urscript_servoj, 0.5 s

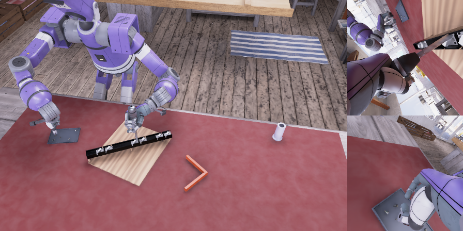R joints 114 11 -101 67 96 -108 -163, 506 -77 41, 6 4 -100, -76 -65 -7, 5, tips 18 33 106, 18 61 108, 6 44 74, -10 40 66. L joints 28 44 21 108 96 -52 -134, 552 349 178, 98 3 -18, -1 99 12, 0, tips 36 -65 102, 20 -36 70, 5 -35 70, -9 -31 65. Torso joints 357. Base. Camera 1317 710 1082, -70 -15 -70, -21 98 -1
servoj([1.9882, 0.1878, -1.7550, 1.1628, 1.6837, -1.8875, -2.8522]) # right
rq_move(242) # right
set_thumb([0.018, 0.033, 0.106]) # right
set_index([0.018, 0.061, 0.108]) # right
set_middle([0.006, 0.044, 0.074]) # right
set_ring([-0.010, 0.040, 0.066]) # right
servoj([0.4922, 0.7626, 0.3687, 1.8932, 1.6754, -0.9121, -2.3433]) # left
rq_move(255) # left
set_thumb([0.036, -0.065, 0.102]) # left
set_index([0.020, -0.036, 0.070]) # left
set_middle([0.005, -0.035, 0.070]) # left
set_ring([-0.009, -0.031, 0.065]) # left
set_torso([0.357])
set_base([0.000, 0.000, 0.0000])

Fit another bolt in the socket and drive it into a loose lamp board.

servoj([1.9879, 0.1858, -1.7553, 1.1590, 1.6834, -1.8878, -2.8541]) # right
rq_move(241) # right
set_thumb([0.018, 0.032, 0.106]) # right
set_index([0.018, 0.060, 0.108]) # right
set_ring([-0.010, 0.041, 0.065]) # right
servoj([0.5031, 0.7567, 0.3524, 1.8674, 1.6893, -0.9235, -2.3831]) # left
set_thumb([0.034, -0.071, 0.099]) # left
set_index([0.021, -0.044, 0.056]) # left
set_middle([0.006, -0.042, 0.055]) # left
set_ring([-0.010, -0.043, 0.053]) # left
